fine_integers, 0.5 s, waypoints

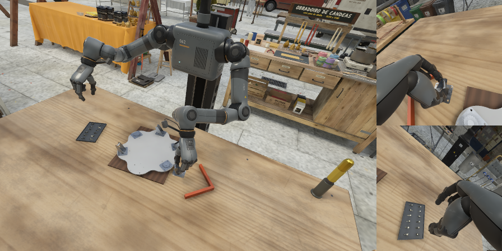R 560 -329 207, 0 1 -100, 100 0 0, 28, tips 17 16 123, 26 77 125, 6 44 75, -13 40 66. L 609 213 82, 15 -18 -97, -61 -79 5, 8, tips 16 -30 123, 25 -62 124, 6 -45 63, -14 -43 56. Camera 1036 405 690, -72 -30 -63, -46 88 11
56033,-32919,20682,-22219,-22141,-101,2800,1659,1575,12333,2628,7695,12454,560,4356,7463,-1310,4011,6634,60902,21295,8217,28455,-9508,3099,754,1639,-2974,12286,2490,-6220,12406,560,-4536,6325,-1355,-4262,5605

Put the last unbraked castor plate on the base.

56035,-32944,20670,-22212,-22136,-112,2809,1641,1635,12333,2590,7636,12448,560,4357,7475,-1340,4088,6590,65240,7961,8125,28369,-9778,3000,0,1947,-4211,11967,2395,-4963,11980,560,-4538,6316,-1342,-4248,5623
